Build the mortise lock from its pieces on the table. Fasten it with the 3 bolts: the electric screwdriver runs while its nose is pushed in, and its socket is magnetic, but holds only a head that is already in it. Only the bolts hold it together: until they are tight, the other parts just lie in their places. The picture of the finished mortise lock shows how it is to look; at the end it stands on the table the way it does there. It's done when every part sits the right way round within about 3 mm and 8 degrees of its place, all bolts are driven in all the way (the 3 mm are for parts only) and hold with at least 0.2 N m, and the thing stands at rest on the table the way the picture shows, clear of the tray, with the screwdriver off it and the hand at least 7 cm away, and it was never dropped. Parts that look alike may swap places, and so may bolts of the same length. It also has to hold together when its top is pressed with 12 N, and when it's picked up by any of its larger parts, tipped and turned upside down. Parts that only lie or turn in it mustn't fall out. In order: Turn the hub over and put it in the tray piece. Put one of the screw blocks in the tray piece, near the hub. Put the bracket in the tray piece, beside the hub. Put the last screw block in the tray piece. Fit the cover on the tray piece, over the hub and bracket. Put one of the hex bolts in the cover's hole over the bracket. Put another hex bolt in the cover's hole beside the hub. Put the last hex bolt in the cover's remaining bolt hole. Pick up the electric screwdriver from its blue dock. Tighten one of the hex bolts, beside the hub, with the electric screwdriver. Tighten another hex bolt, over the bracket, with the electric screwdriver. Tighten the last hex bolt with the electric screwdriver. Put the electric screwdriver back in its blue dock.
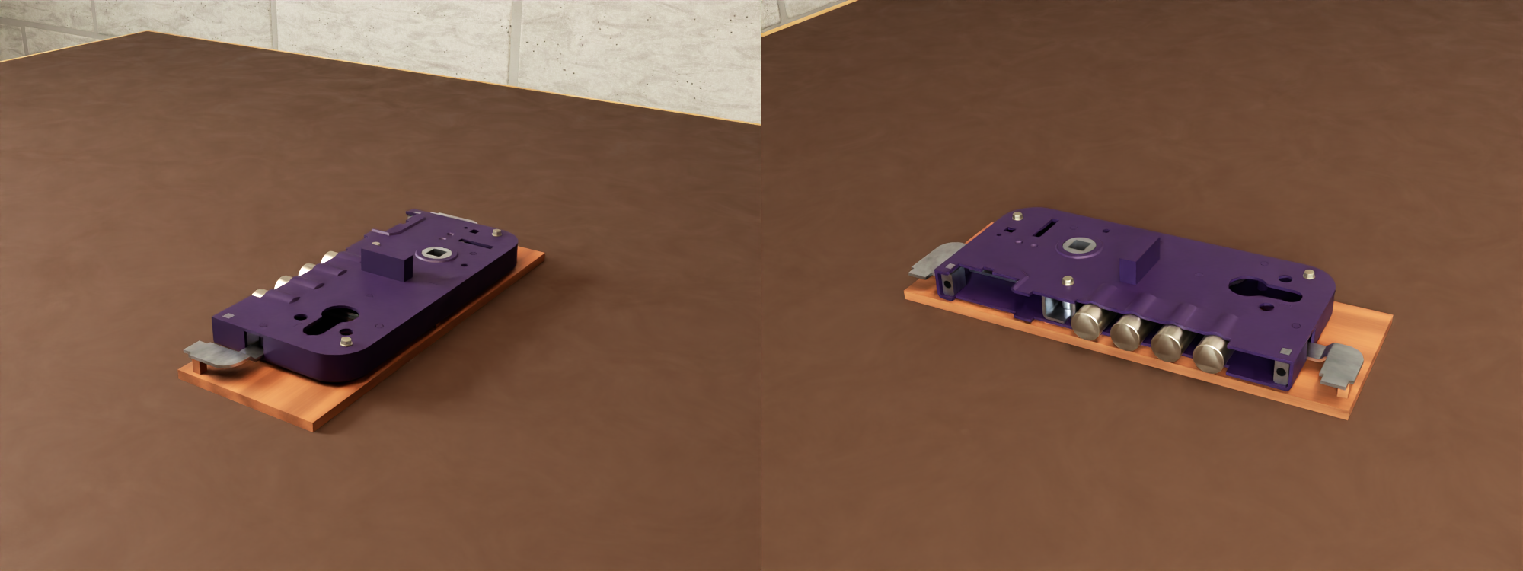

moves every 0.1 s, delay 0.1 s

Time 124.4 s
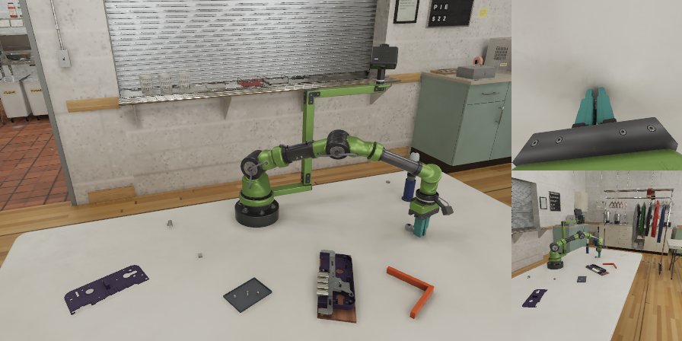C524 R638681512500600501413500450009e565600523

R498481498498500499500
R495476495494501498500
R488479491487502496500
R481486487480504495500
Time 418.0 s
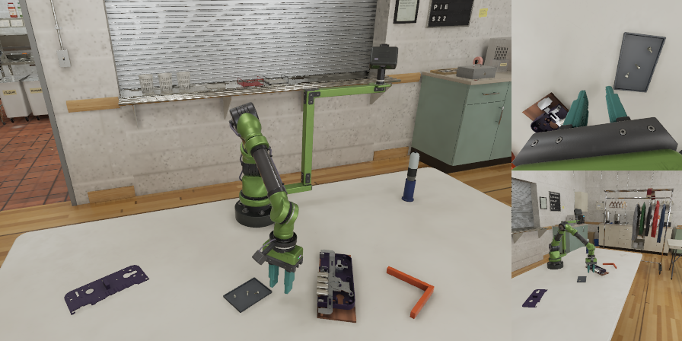C524 R510671440497600499419498559040e491571501

R447501508500522499500
R448501508500523500500
R449501508499523500500
R448501508499522500500
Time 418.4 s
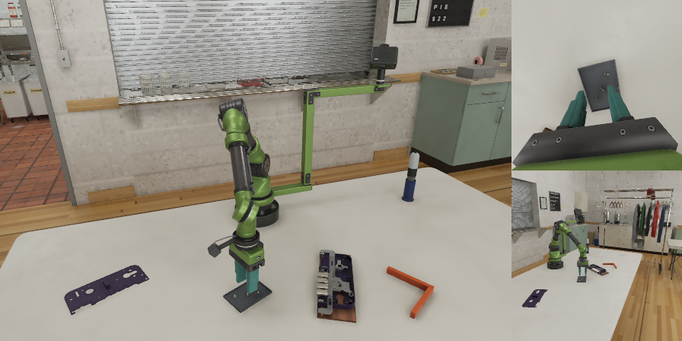C524 R485672444498600499448500585040e482568507

R447500507500522500500
R448500506500522500500
R449500506500523499500
R449500507500523499500
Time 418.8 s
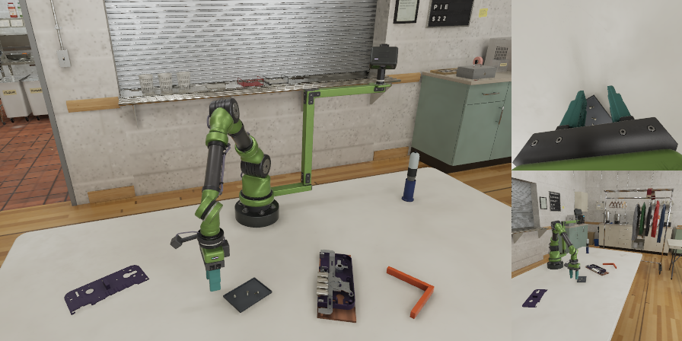C524 R462672446498600499479501598040e475569509

R449500508500522500500
R449501508500522500500
R448501509500522500500e486508498
R448502510500522500500
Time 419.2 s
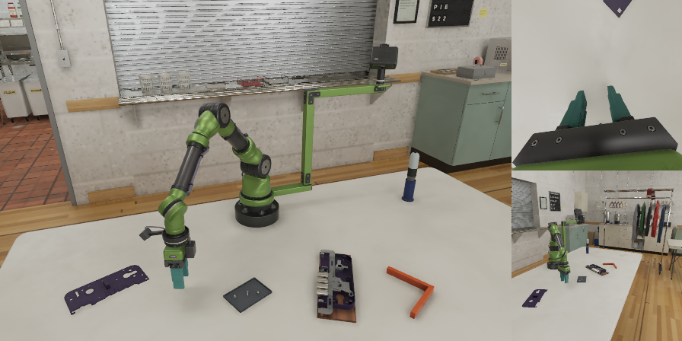C524 R439672450499600500513500599040e468572509

R448502510499522500500e488512494
R447502510499523500500e490514491
R448500509500523500500e488517489
R448500510500522500500e486521489
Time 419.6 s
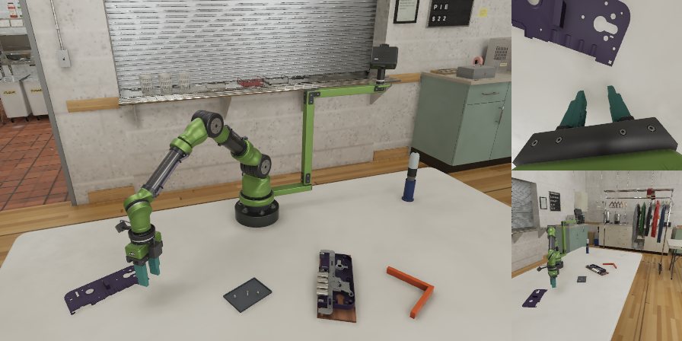C524 R416672454500600499546501589040e462578506

R448501510500522500500e484525489
R450501509500522500500e482529489
R455503507500520500500e482531490
R465507506500515500500
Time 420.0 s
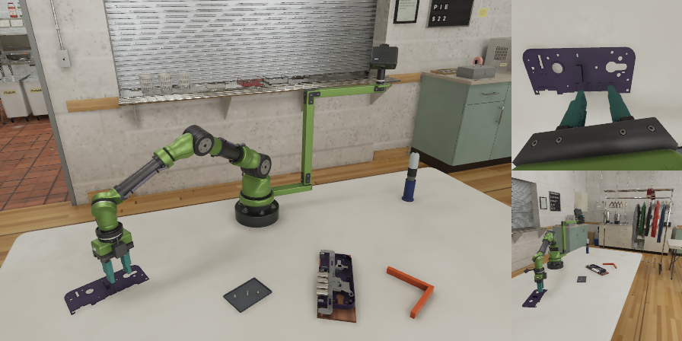C524 R394673457500600500572500569040e454591501

R477509504500510500500e489522495
R489508501
R497505499
R499502499
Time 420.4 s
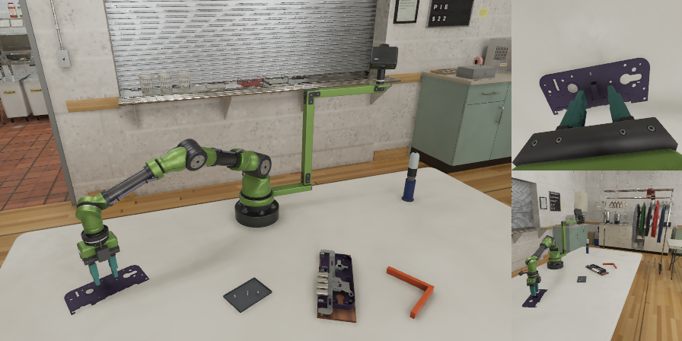C524 R388676458500600500578500562040e451597499

R500501499500501500500
hold
hold
hold
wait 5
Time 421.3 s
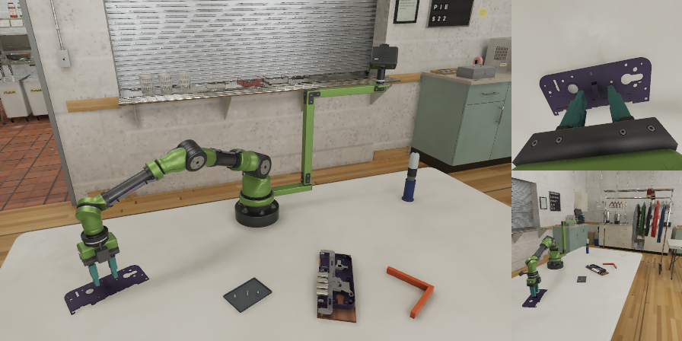C524 R388676458500600500579500562040e451598499

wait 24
R500503500
R499508500500499501500
R499510500
R499509499
R499507500
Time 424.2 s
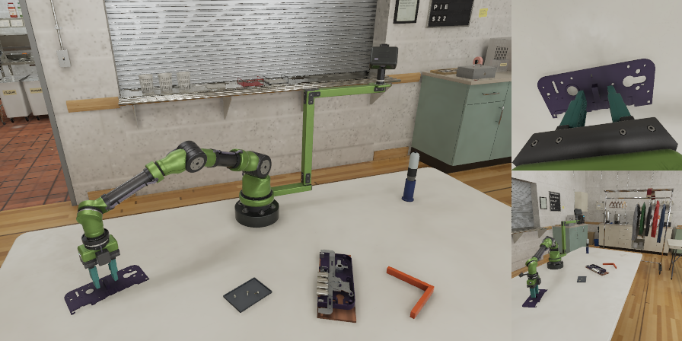C524 R388679458499600500578501562040e451599499

R500506500499500500460
hold
R500501500
hold
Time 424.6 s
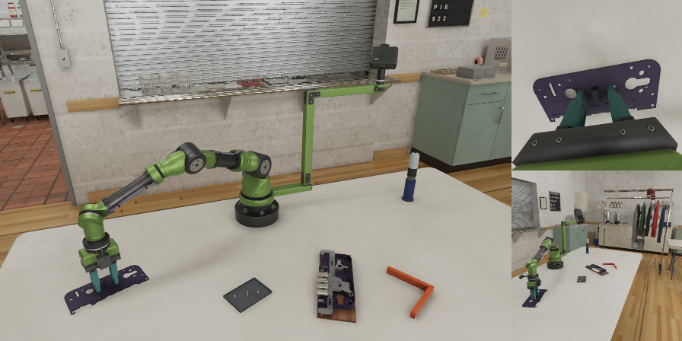C524 R388682458500600499578501562040e450600499

hold
hold
hold
hold
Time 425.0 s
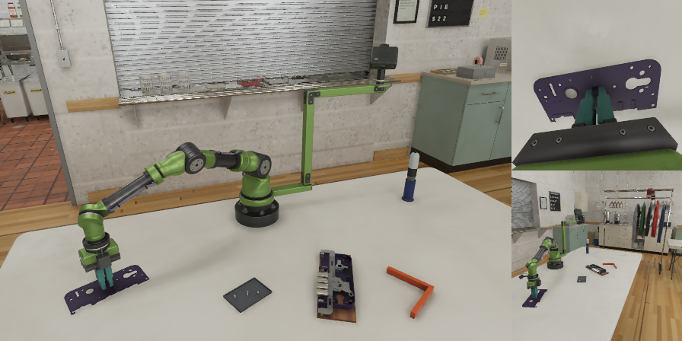C524 R388682458500600499578501562010e450600499

hold
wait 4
Re495497506
hold
hold
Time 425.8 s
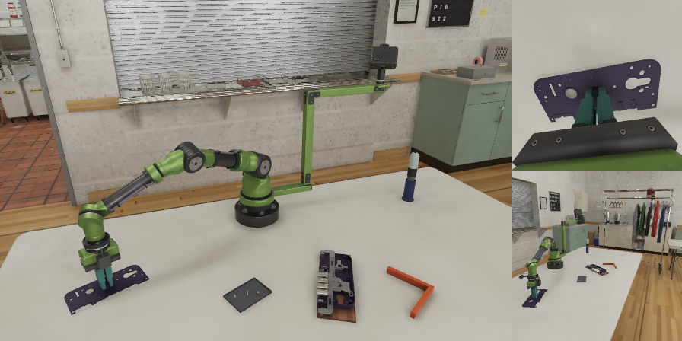C524 R388682458500600499578501562010e449599500

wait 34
R500495500
R501489500
R504481500500501501500e509489498
R509476500500504500500
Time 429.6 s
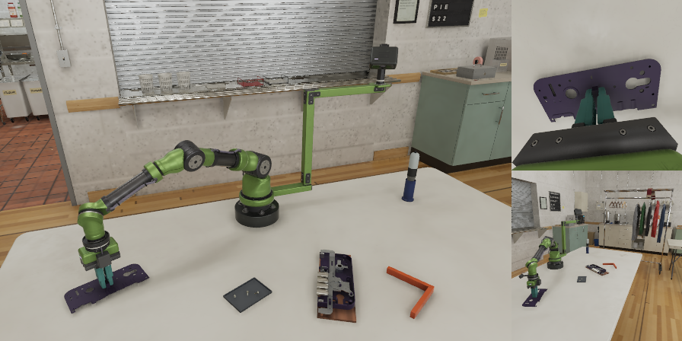C524 R388679458499600499578501562010e451597500

R521478499500509500500
R533485499501515500500
R544493498501519500500
R549498498500520500500
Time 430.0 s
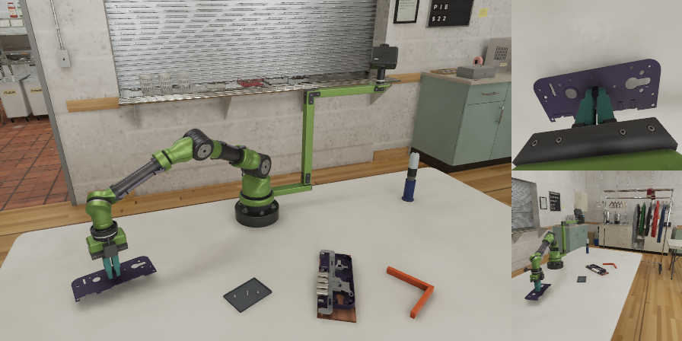C524 R399671458499600500588501548010e462585499

R551500498500521500500
R551499499500521500500
R552498498500521500500
R552499498500522499500
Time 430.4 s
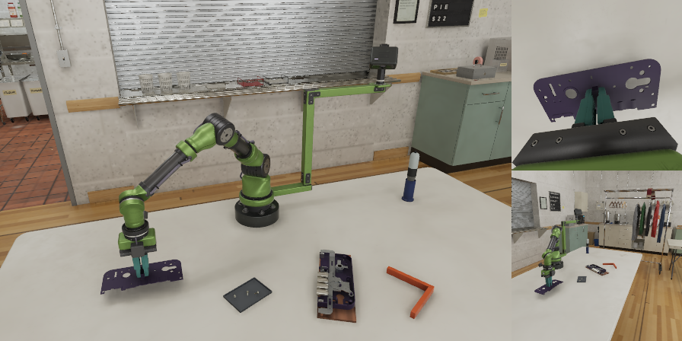C524 R421671457498600499598502518010e478575500

R552499498500522499500
R552498499500521500500
R552497498501521500500
R551498498500522500500
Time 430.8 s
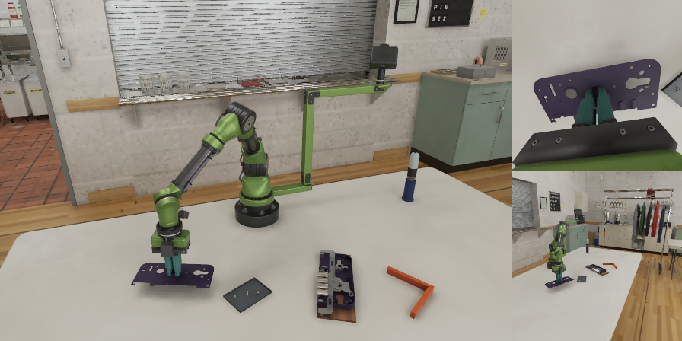C524 R441671457498600500599502489010e489570502

R550499499500522500500
R550499500500521500500e533495508
R550499499500521500500
R551500498500521500500
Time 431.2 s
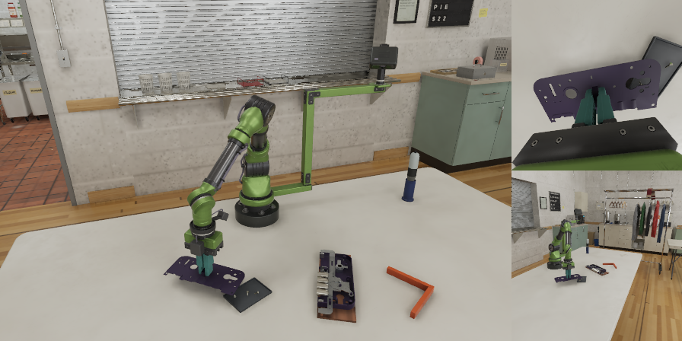C524 R464671457497600500591503458010e504567506

R551500498500521500500
R551499498499522500500
R551500499499522500500
R552501500500521500500
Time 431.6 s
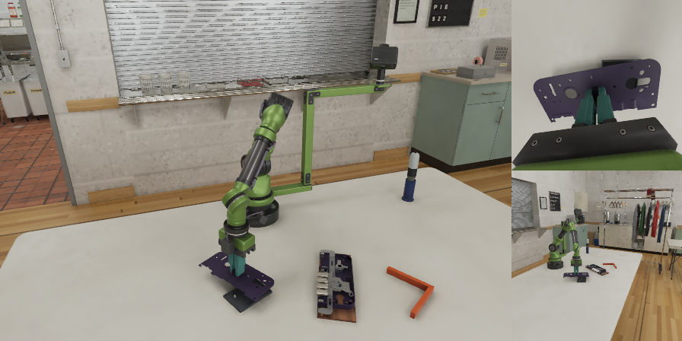C524 R489671456497600500569502428010e520566512

R552500500500521500500
R552497499499522500500e532506513
R553497499499522500500
R552499499500521500500
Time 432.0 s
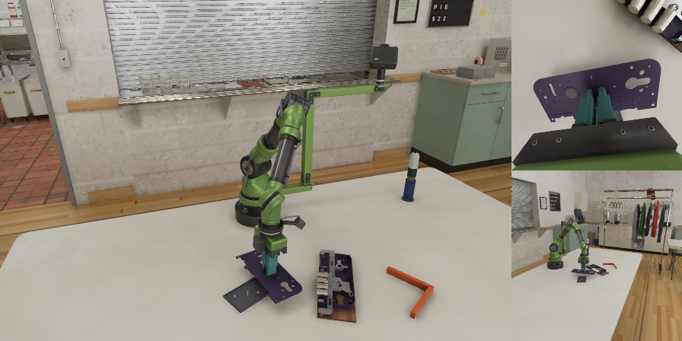C524 R509671456497600501546502411010e530568516

R551500499500521500500
R551499499499522501500
R551498499499522501500
R549499499499521500500
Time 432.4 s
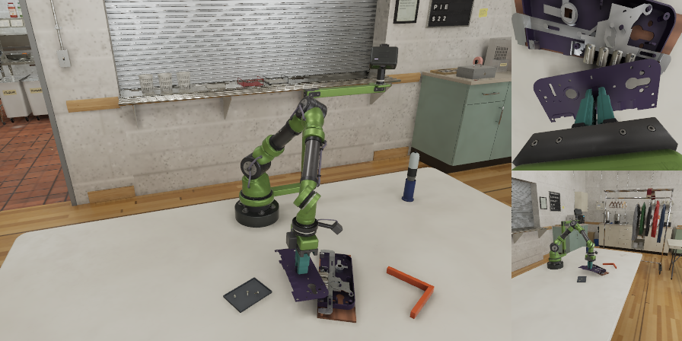C524 R534671456496600501511501401010e546575523

R544501499499518500500
R538502498499516500500
R526503499500511500500
R513504500500505500500
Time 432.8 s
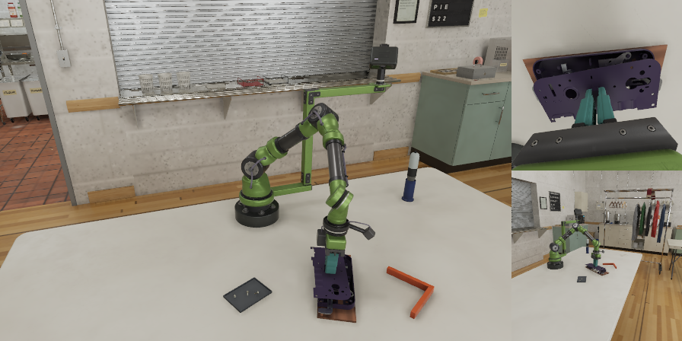C524 R553671456496600501484500401010e554581526

R504503500
hold
hold
hold
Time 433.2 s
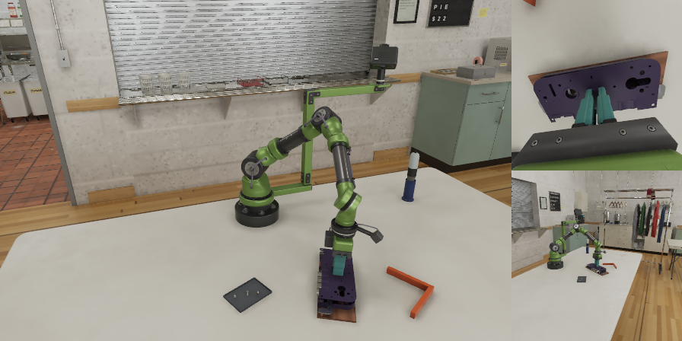C524 R554673456496600501482500402010e555582526

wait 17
R500501500500501500500
R499503500500502500500
R499504500
R499504500
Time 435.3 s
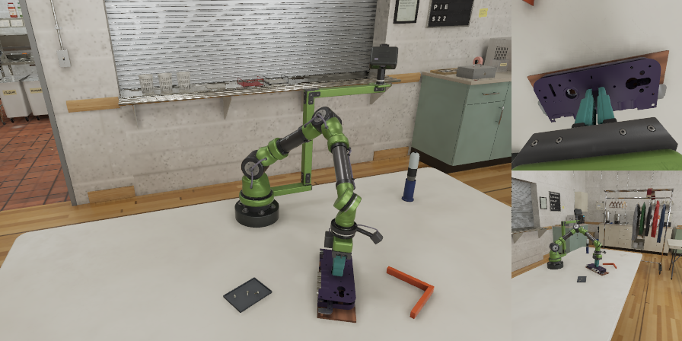C524 R554674456496600501480500402010e555583525

R500503500
R500502500
R500501500
hold
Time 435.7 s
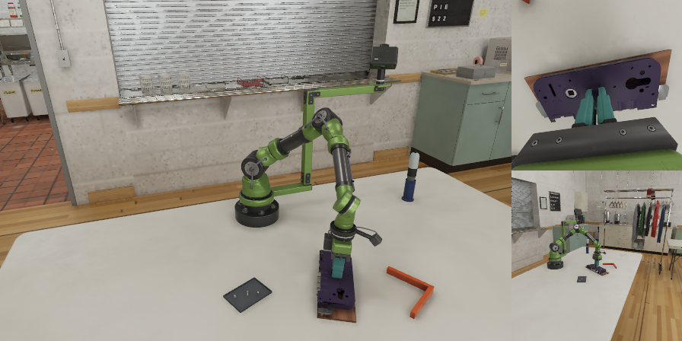C524 R554675456496600501480500402010e555583525

hold
hold
hold
Re498498498
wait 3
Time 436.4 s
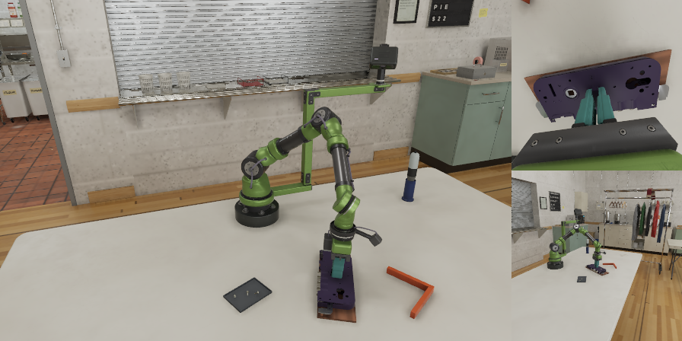C524 R554675456496600501480500402010e554582525

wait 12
R501500500
hold
R502500500
hold
hold
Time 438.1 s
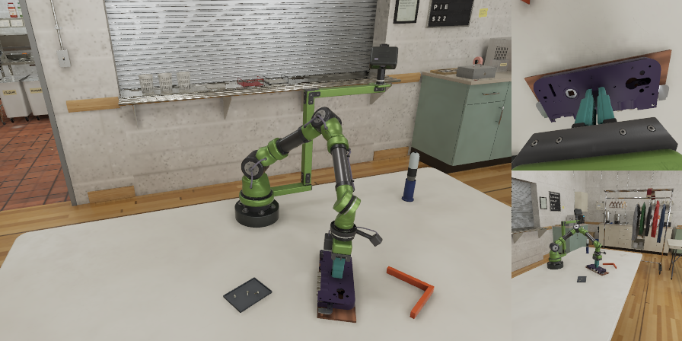C524 R555675456496600501480500402010e554582525

R499501500
hold
R498501500
hold
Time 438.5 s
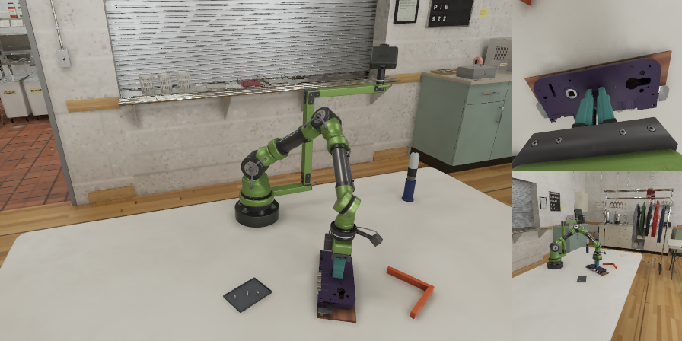C524 R555675456496600501481500402010e554582524

hold
hold
Re494496496
hold
hold
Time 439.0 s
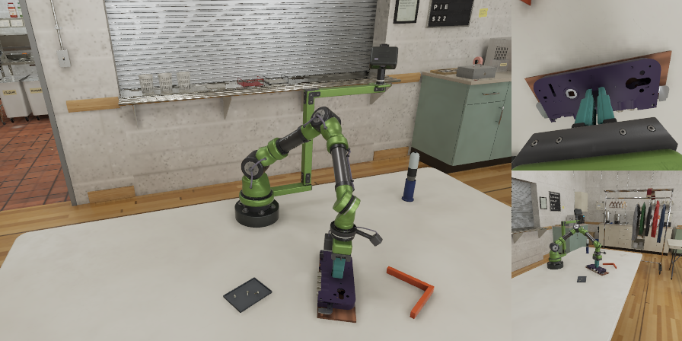C524 R554675456497600501481500402010e553581524

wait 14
R498500500
hold
R497500501
hold
hold
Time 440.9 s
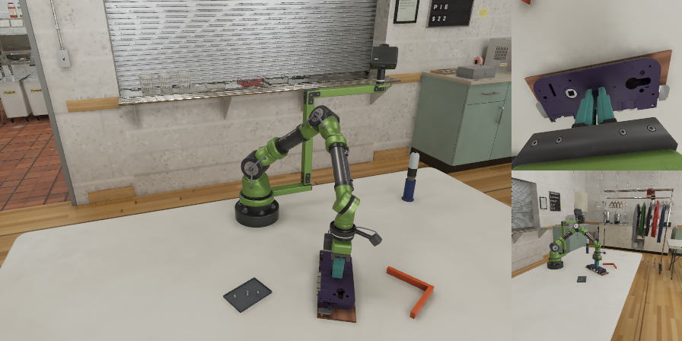C524 R554675456497600501480500402010e552581524

R498501500
R499501500
hold
R499500500
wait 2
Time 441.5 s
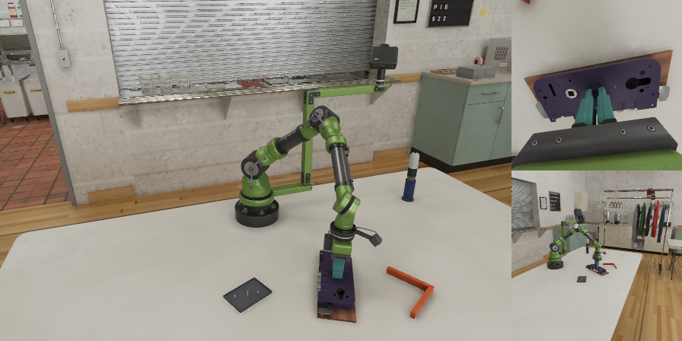C524 R554675456496600501481500402010e553581524

Re495496497
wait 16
R500500500
hold
R500501501500501499500
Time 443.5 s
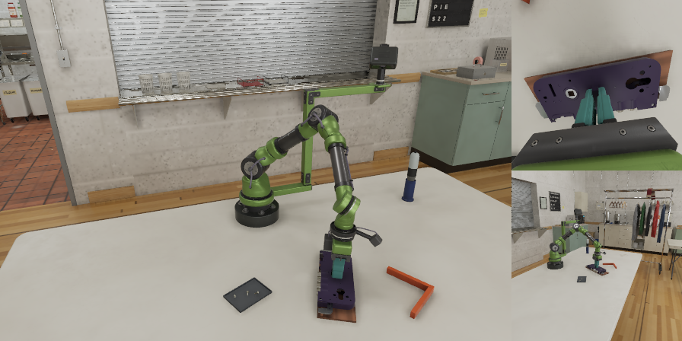C524 R554675456496600501481500402010e551580523

R500502501500501497500
R500502501501500497500
R499503501502500498500
R499505501503500498500
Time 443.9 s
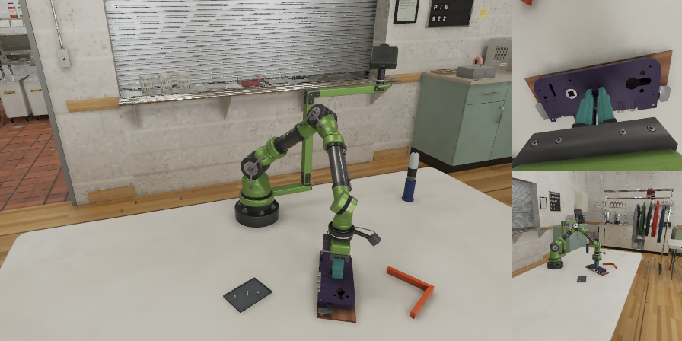C524 R554675456499600501480501402010e550579522

R499507501503500497500
R499508500503499497500
R499508500503499497500
hold
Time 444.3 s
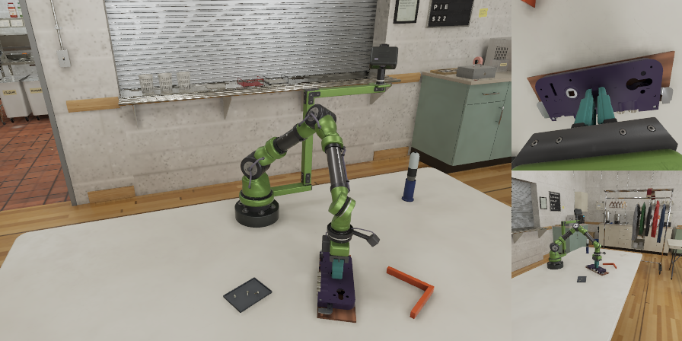C524 R554675456503600504481505402010e549579520

hold
R499508500501501499500
R499508501501502499500
R499508501501502500500
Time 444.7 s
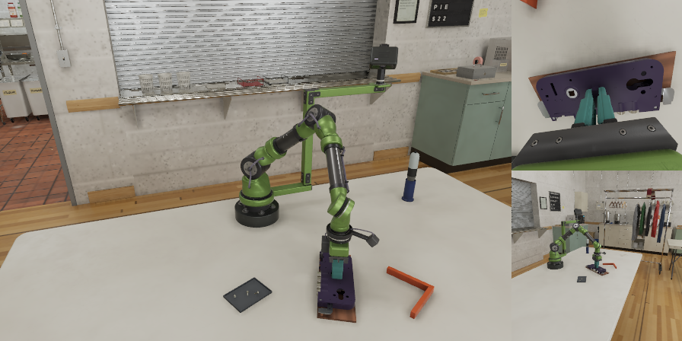C524 R554675456503600505480505402010e549579520

R499508501501502500500
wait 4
Re491498490
Re491498490
Re491498490
Re491498490
Re491498490
Re491498490
Re491498490
Re491498490
Re491498490
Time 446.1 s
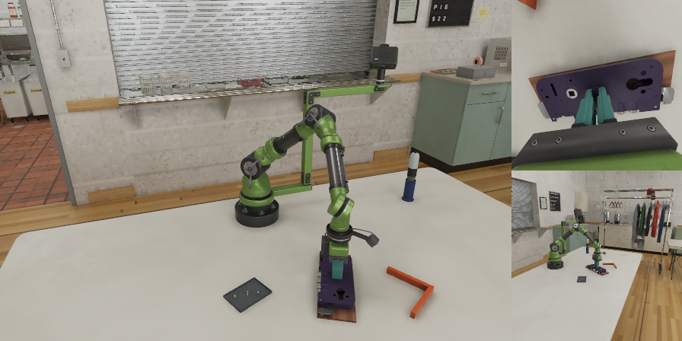C524 R554676456503600504480505402010e549579520

Re491498490
Re491498490
Re491498490
Re491498490
Re491498490
Re491498490
Re491498490
Re491498490
R499508501503501499500
R500509501505499497500
R500509500505499496500
R500509500503499496500
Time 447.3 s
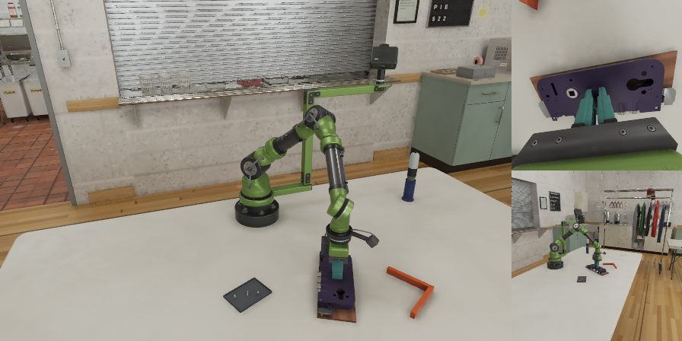C524 R554676456505600508480508402011e548579518

R500509500502500497500
R500509500502502498500
R500509500502503498500
hold
